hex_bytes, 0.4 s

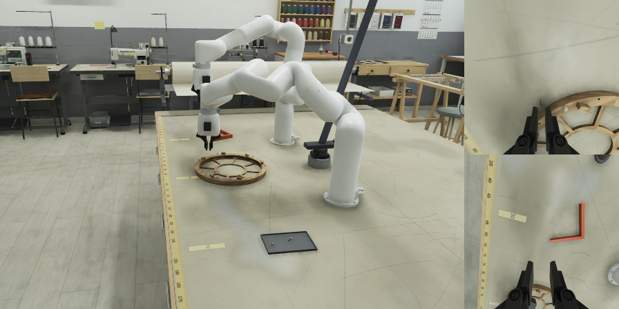R -141 414 1906, 0 100 0, 89 0 45, 24. L -97 577 1644, 0 100 -2, 100 0 -5, 10. Camera 645, 1 35 93, 100 -2 0

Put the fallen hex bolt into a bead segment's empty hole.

7FD7FC8008008007FFBAD7EE7D885B800874824E26
